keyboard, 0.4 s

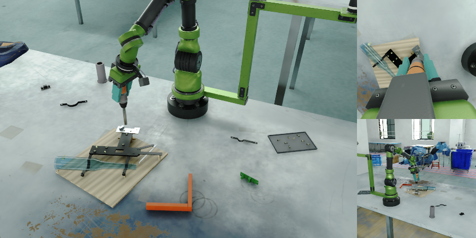R -196 599 942, -26 95 18, 56 0 83, 35. Camera 787, 0 60 80, 100 0 0

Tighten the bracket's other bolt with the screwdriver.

> a6 r1 x35
